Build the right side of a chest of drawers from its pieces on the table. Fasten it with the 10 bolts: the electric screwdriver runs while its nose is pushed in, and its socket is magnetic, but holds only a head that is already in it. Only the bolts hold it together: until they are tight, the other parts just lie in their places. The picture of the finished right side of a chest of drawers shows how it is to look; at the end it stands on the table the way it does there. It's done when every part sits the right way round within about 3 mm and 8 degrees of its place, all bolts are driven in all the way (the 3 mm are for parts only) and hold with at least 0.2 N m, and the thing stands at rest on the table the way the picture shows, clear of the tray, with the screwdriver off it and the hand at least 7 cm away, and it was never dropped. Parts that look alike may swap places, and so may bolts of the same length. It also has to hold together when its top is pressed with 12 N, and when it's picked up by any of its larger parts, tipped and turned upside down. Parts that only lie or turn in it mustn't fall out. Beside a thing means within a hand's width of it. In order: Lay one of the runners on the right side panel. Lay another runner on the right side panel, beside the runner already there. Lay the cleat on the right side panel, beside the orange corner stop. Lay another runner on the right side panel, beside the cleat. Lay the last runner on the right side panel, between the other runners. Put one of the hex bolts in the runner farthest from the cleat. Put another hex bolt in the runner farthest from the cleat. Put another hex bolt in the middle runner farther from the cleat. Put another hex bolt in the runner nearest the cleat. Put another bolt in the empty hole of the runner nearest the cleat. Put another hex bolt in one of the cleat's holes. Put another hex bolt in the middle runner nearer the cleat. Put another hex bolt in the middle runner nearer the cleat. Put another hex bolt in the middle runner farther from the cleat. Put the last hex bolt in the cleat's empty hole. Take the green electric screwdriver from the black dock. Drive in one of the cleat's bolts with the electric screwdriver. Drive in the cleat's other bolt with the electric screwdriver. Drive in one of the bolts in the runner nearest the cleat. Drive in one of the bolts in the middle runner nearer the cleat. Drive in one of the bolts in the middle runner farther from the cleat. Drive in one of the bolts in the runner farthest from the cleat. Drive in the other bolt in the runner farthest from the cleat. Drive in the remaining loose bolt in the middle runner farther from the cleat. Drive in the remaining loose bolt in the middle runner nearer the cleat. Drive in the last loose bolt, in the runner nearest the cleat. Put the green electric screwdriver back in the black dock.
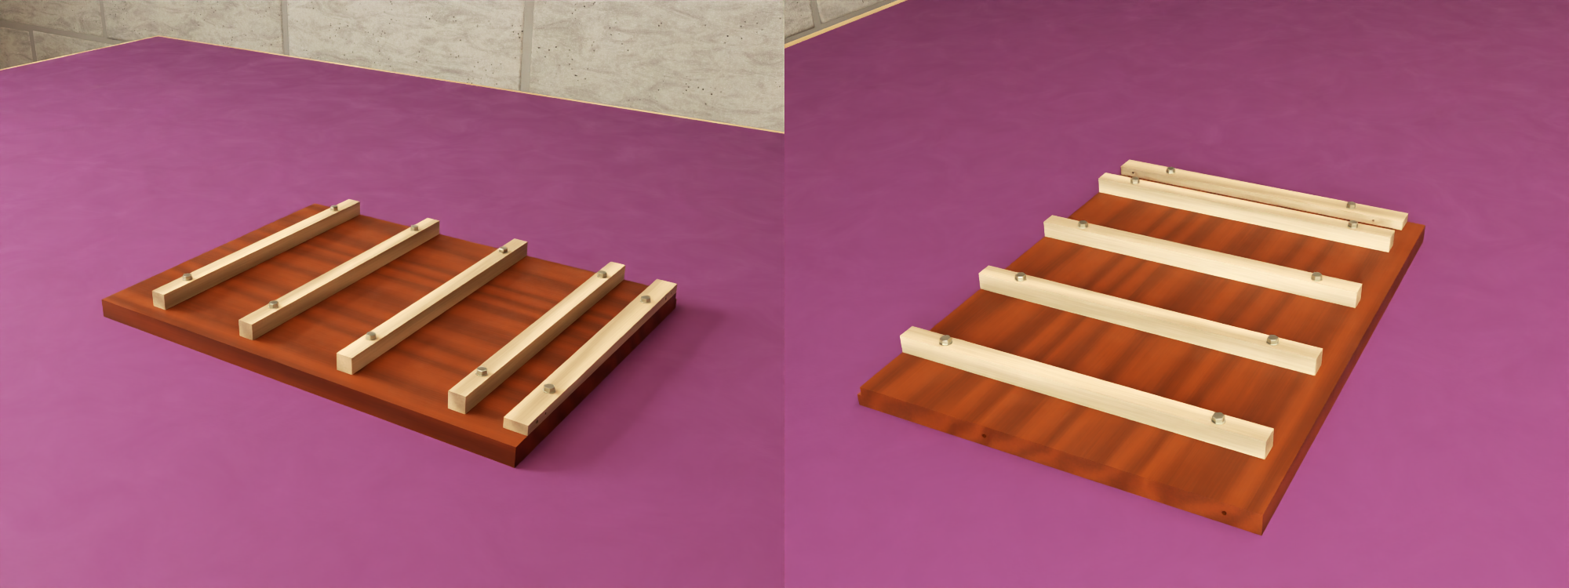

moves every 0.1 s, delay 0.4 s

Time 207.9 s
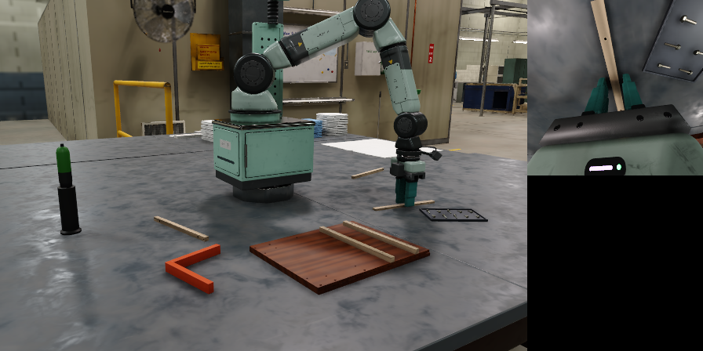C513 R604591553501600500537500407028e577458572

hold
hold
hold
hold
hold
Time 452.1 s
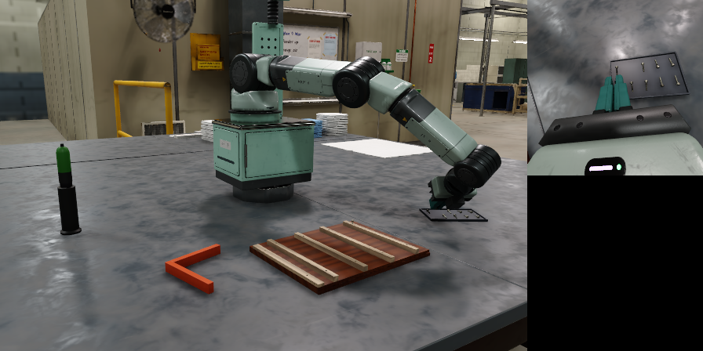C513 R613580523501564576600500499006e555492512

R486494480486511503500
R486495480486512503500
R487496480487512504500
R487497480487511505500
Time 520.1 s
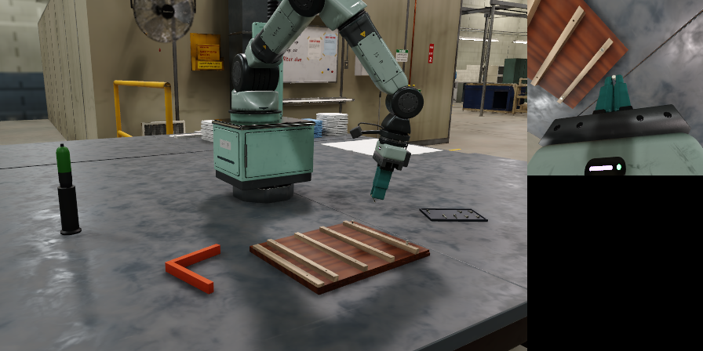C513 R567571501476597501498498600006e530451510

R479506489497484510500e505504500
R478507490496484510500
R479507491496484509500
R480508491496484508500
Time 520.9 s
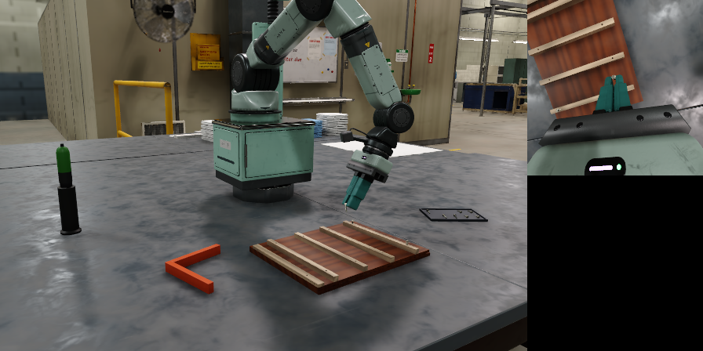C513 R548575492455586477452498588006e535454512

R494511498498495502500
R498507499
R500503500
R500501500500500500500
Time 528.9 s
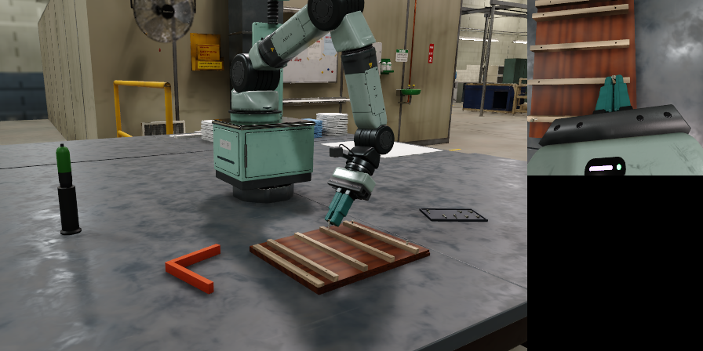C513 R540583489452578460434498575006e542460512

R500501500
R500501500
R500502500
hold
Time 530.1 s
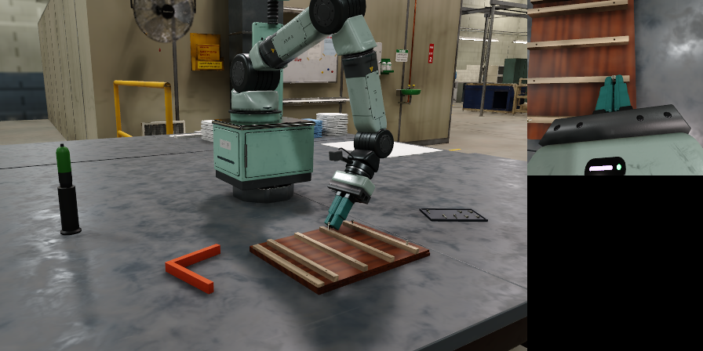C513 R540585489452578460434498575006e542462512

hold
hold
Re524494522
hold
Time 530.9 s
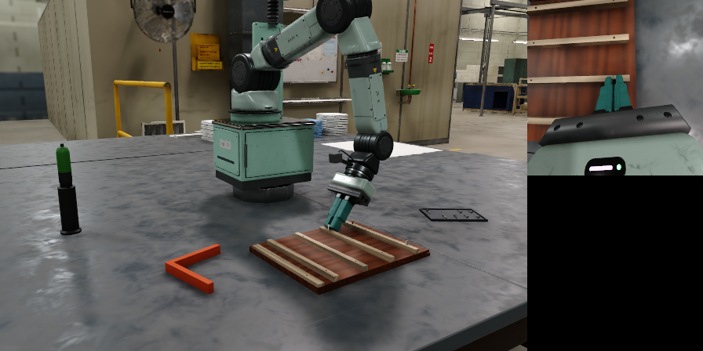C513 R540586489452578460434498575006e549461517

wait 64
R500500500500500500514
R500500500500500500508
hold
hold
hold
hold
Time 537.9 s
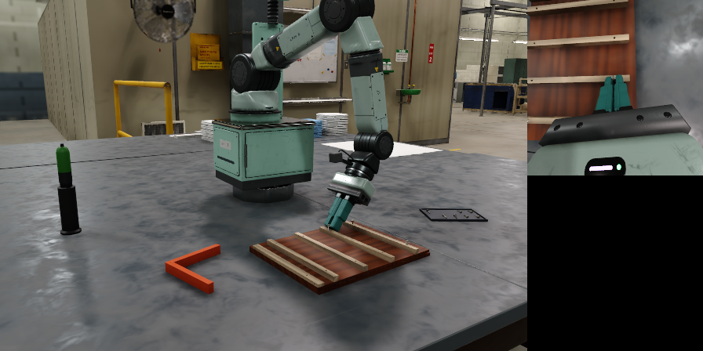C513 R540586489452578460434498575006e549461517

hold
hold
hold
hold
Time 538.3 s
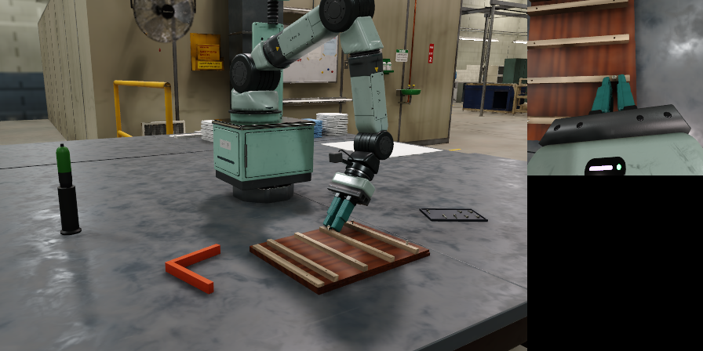C513 R540586489452578460434498575014e549461517

hold
hold
hold
hold
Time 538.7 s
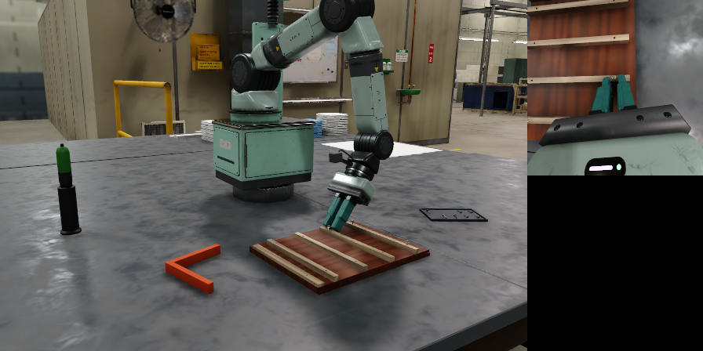C513 R540586489452578460434498575014e549461517

hold
hold
hold
hold
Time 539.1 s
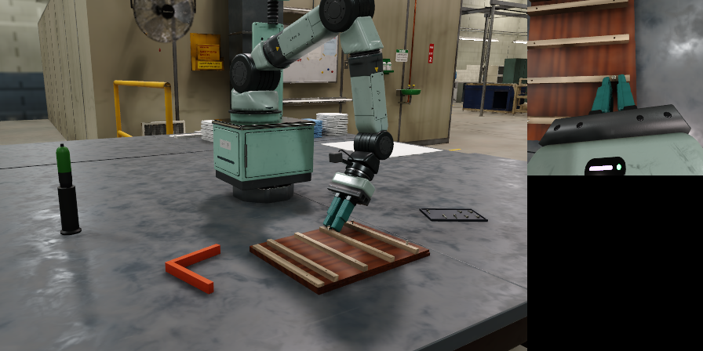C513 R540586489452578460434498575014e549461517

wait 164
R500498500
R501492500
R506485502499498501500
R520480508498494502500
R534480515496490503503
R543484520495487504500
R549488522495485504500
R550492522494485504496
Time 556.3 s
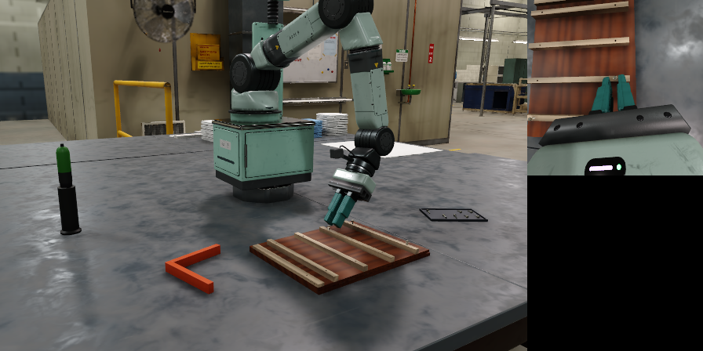C513 R542581490452577458432498573014e550456521

R551495523493485504500
R552497523493485504500e525514528
R552498523493485503500
R550500522493484502500
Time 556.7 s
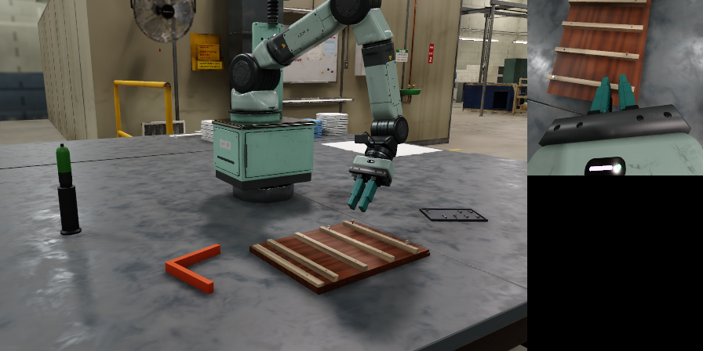C513 R561575498458572444419499559017e561456533

R550502522493484502500
R550504522493484502500
R551507522493484501500
R552510523493484501500
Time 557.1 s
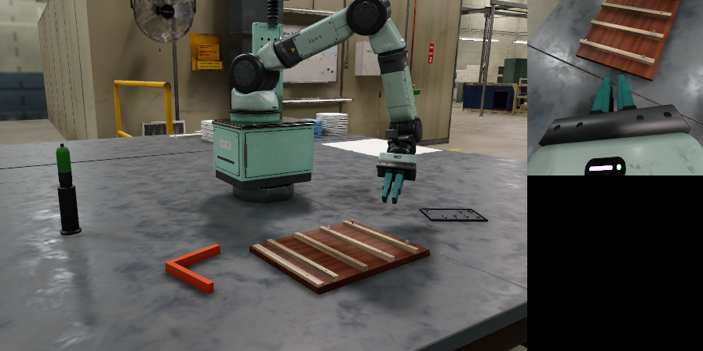C513 R583574508469563429408499539013e571462546

R548512521493486500500e515530525
R541516518494487500500
R530519512495490500500
R518518507497494499500
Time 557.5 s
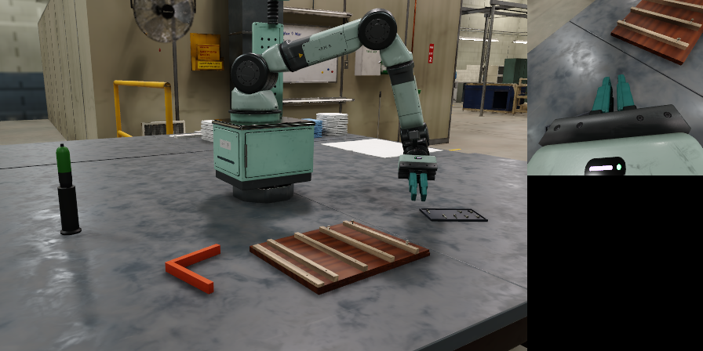C513 R605576518486555417401499517013e580472559

R508514503499497499500
R502507500
R500502500
hold
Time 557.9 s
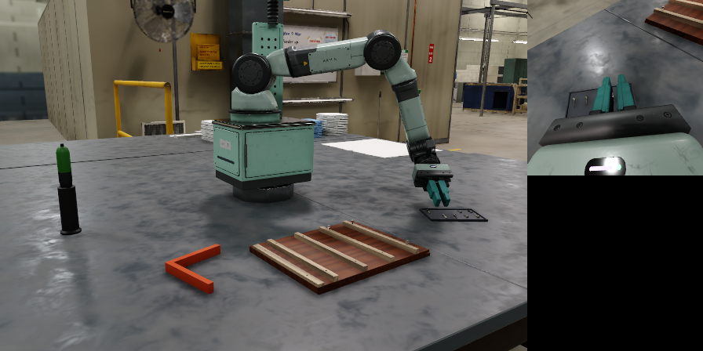C513 R621583525500547412400500500013e584485567

hold
hold
hold
hold
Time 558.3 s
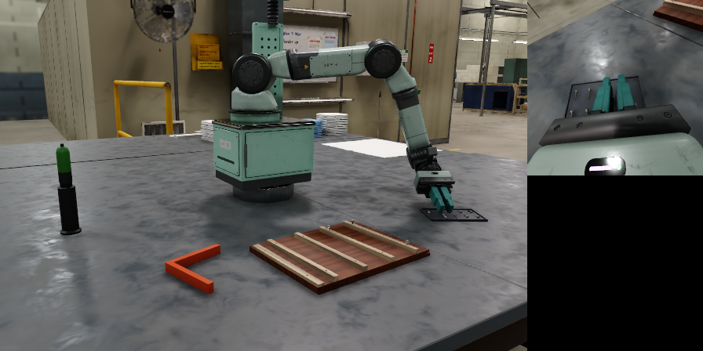C513 R623586525501547412400500498013e584486567

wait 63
R499501501
R499503501
R499504500
R500504500
R500504500
R500504500
hold
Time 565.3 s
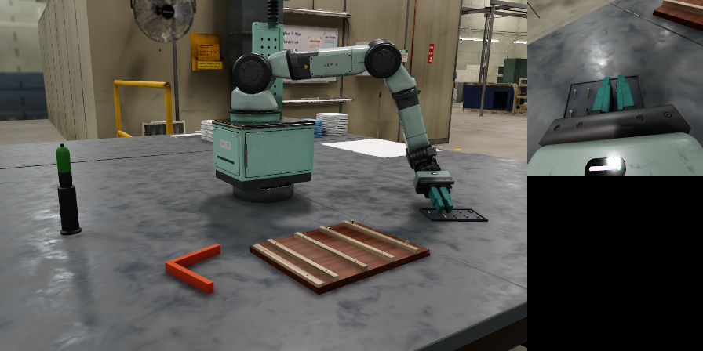C513 R622586525501547412400500499013e584487567

R500501500500500500487
hold
hold
hold
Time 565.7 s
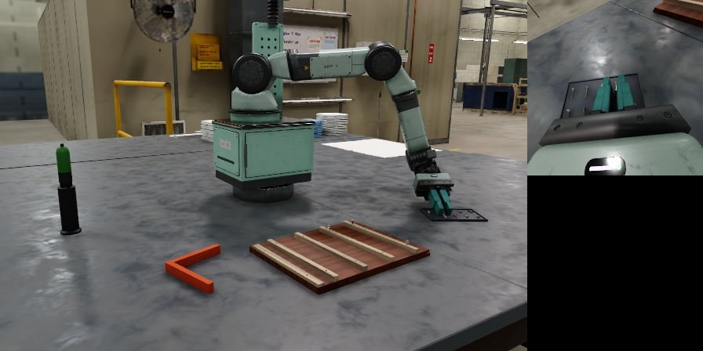C513 R622588525501547412400500499013e584488567

hold
hold
hold
hold
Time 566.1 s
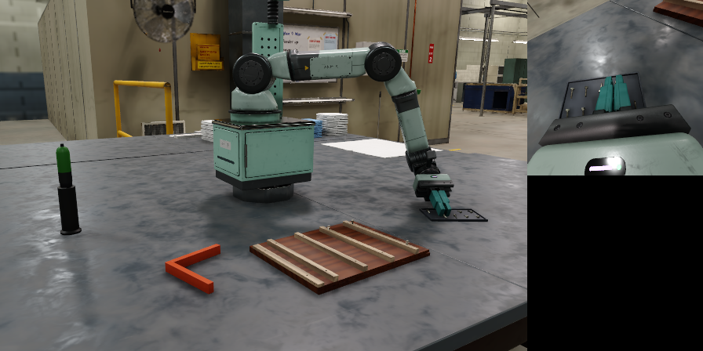C513 R622588525501547412400500499006e584489568

hold
Re502497523
hold
hold
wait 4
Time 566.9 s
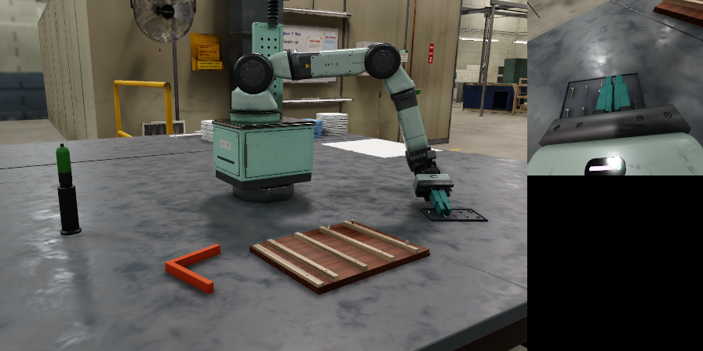C513 R622588525501547412400500499006e585488573

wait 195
R500495500
R499488499
R491479495504503500500
R480471490508506500500
R470471484511509500500
R463475479513511499500
R459482477515512499500
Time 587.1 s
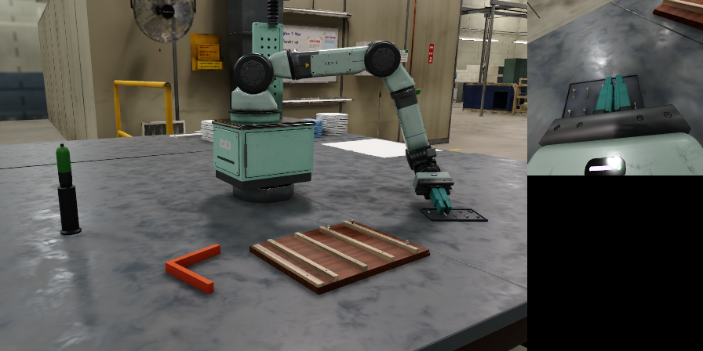C513 R621585525501548412400500499006e584482572

R458486477515512498500
R459490478515512497500
R458492478515512497500
R459494478514512496500
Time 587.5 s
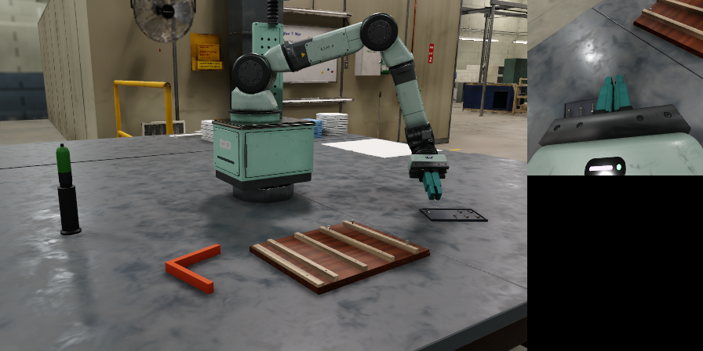C513 R608573518491562422401501512006e576462559

R459495479514512495500
R460495480514512495500
R460495480514511495500e460482466
R460497479513511494500
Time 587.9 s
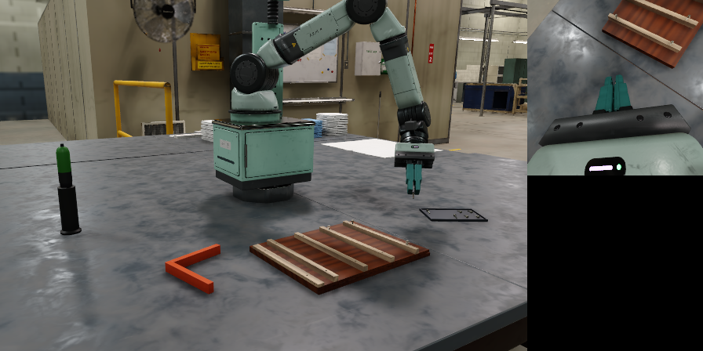C513 R590569508482578440405500530006e563449544

R458499478513512493500
R459500480513512492500
R457501479512512491500
R459502478512511491500
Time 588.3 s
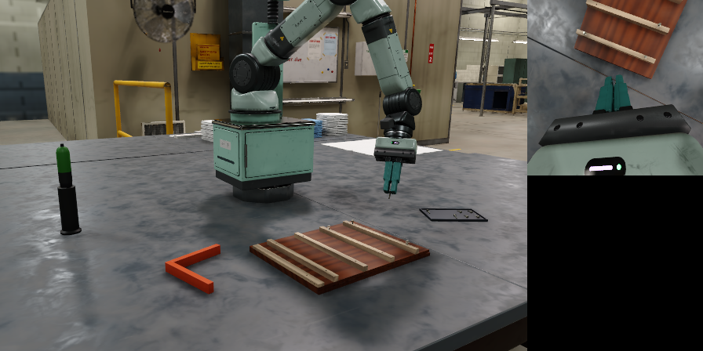C513 R572567499480590461411500546006e546441530

R460502478512511491500
R459503478511511490500
R458503478510512489500
R458505478510512489500
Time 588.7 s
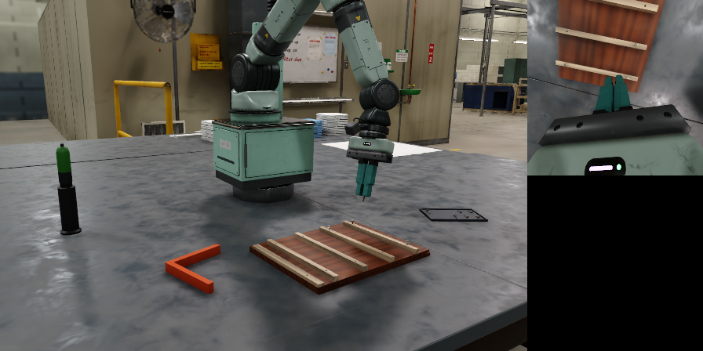C513 R554567490487597482421501561006e524438517

R456507477510511489500
R456509478509511489500
R459509479508511488500
R460511481508511488500
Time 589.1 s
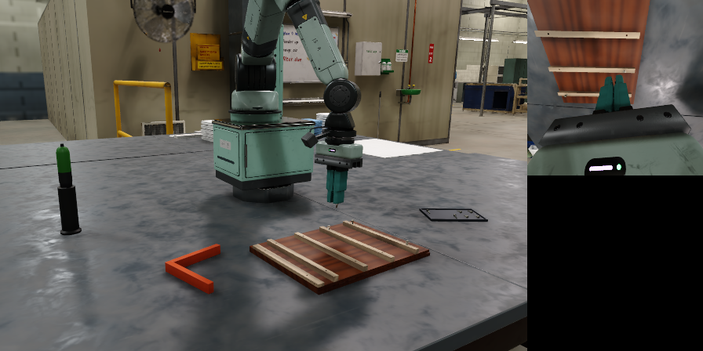C513 R536568481500600499433501574006e496443507

R461514484507511489500
R468516487505509491500
R478516491503506494500
R486515494502503496500
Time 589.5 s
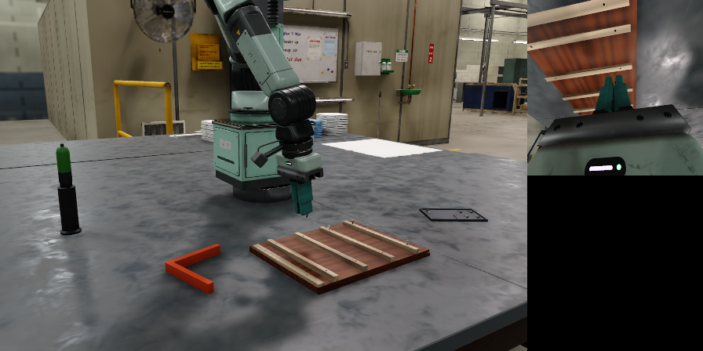C513 R518572471518598511446500584006e467456504

R493513497501501498500
R498509499
hold
hold
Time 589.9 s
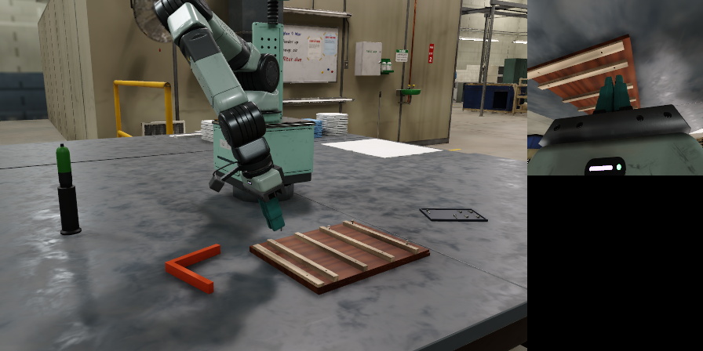C513 R506579466532594515456500590006e453467505

hold
hold
hold
hold
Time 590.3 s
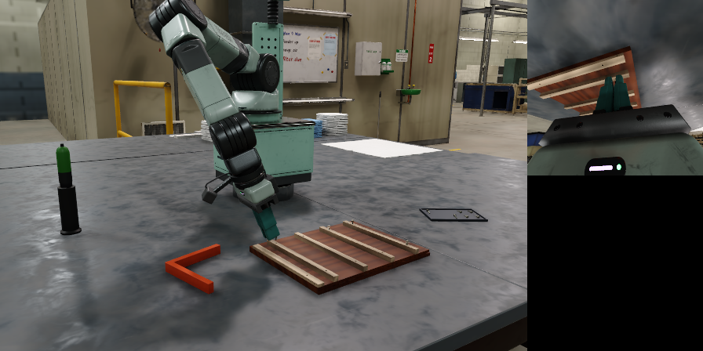C513 R505582466533593516457500590006e453469504

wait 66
R499501500
R499502500
R499503500
R500503500
R500502500
R500502500
hold
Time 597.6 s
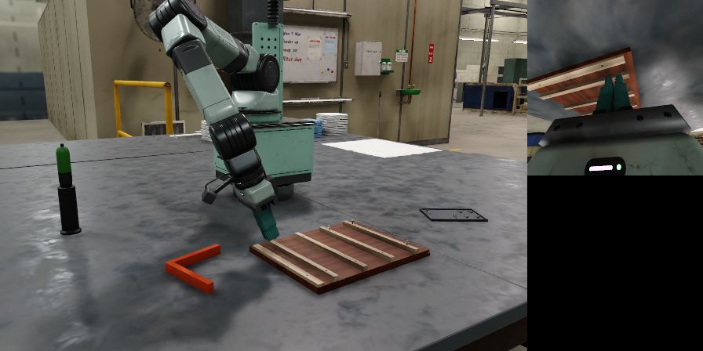C513 R504582466533593516457500590006e453470504

R500502500
R500502500
R500502500
R500502500
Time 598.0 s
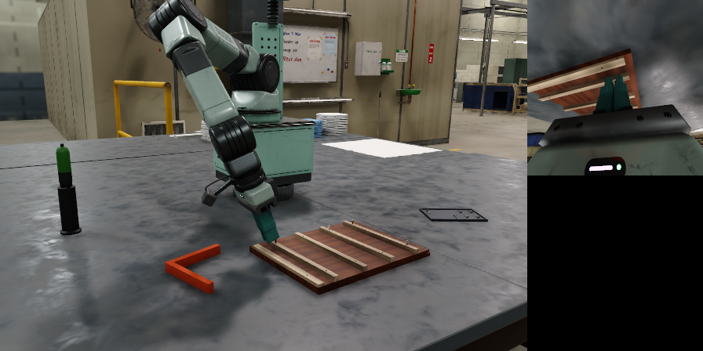C513 R504583466533593516457500590006e453470504

R500503500
R500504500
R500504500
hold
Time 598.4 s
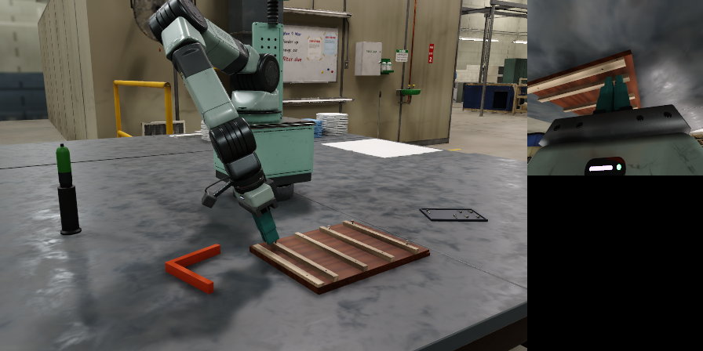C513 R504584466533593516457500590006e453471503

hold
hold
hold
hold
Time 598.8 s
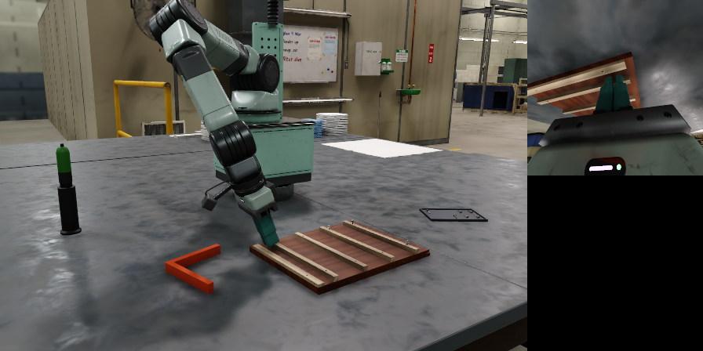C513 R504586466533593516457500590006e453472503

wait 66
R500500500500501500514
R500500500500501500508
R500500500500500500500
hold
hold
hold
hold
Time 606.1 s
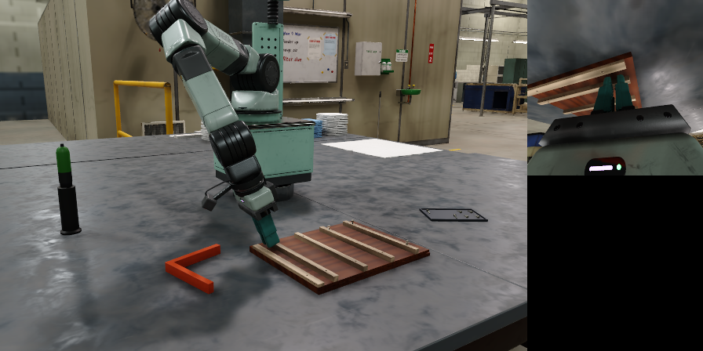C513 R504586466533593515457500590014e453472503

hold
hold
hold
hold
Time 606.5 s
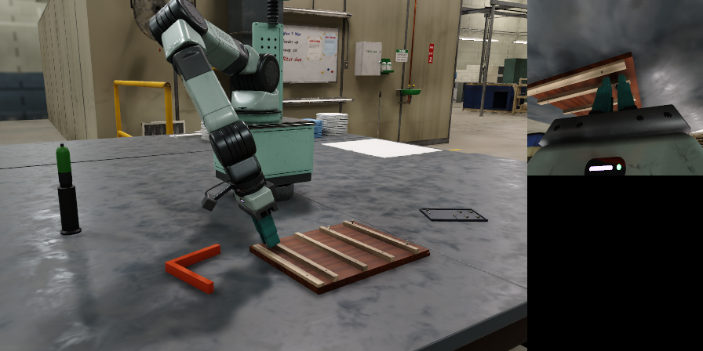C513 R505586466533593515457500590014e453472503

hold
hold
hold
hold
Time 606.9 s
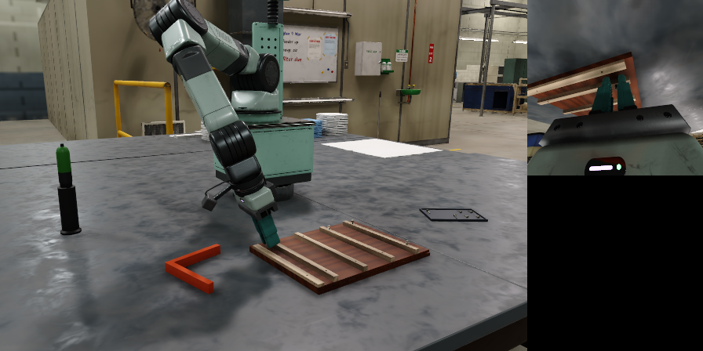C513 R505586466533593515457500590014e453472503

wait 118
R500497500
R501491501
R510486504498498503500
R523483510496494507500
R533483516495492510500
R540485520493491512500
R544488522492490513503
